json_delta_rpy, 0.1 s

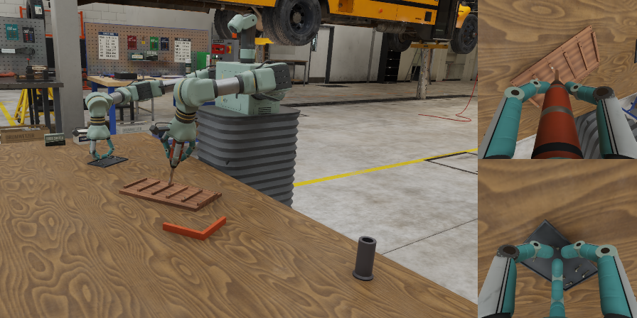R 626 -210 18, 0 0 -100, -70 -71 0, 14, tips 0 -15 133, 13 8 133, -13 7 132. L 547 377 157, 2 -40 -92, 50 -79 35, 26, tips 0 21 145, 18 -10 145, -18 -10 145. Base. Camera 1074 1505 502, -54 -80 -27, -83 55 4

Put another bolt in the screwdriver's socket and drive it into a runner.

{"right": {"position": {"x": -0.9, "y": 2.4, "z": 1.3}, "rotation": {"roll": 0.2, "pitch": 0.0, "yaw": -9.3}}, "left": {"grip": 0.07}}
